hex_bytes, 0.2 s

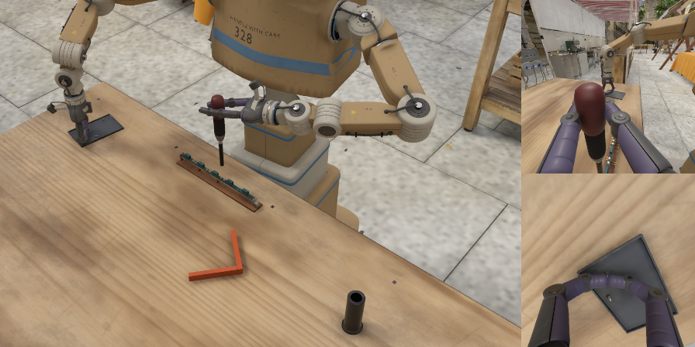R -560 1177 1475, 0 100 0, -9 0 100, 0, tips 0 -8 130, 0 6 130. L -128 903 1273, -90 11 43, 43 -2 90, 8, tips 0 -12 148, 0 -37 157. Base. Camera 1178, -1 67 74, 100 1 0

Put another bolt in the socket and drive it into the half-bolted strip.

8008007E0800800800FFF800800800800800800800800800800800800FFF8008008008008007F3800800800
